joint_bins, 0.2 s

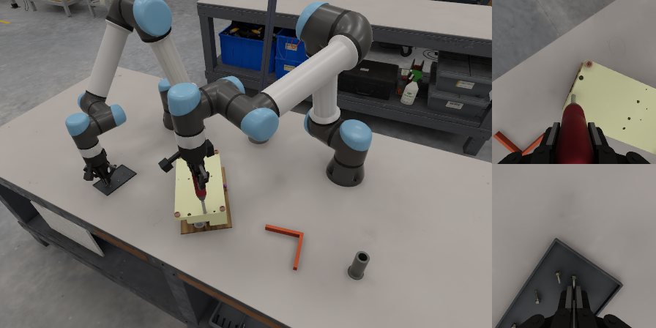R joints -17 15 126 141 90 136, 536 -426 28, 0 0 -100, 45 -89 0, 2. L joints 24 14 88 101 89 -8, 540 60 257, 0 -1 -100, -53 -85 1, 34. Camera 1020 484 911, -63 -35 -69, -46 89 -2

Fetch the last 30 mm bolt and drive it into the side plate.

128 128 128 128 128 128 0 128 128 129 129 128 128 71
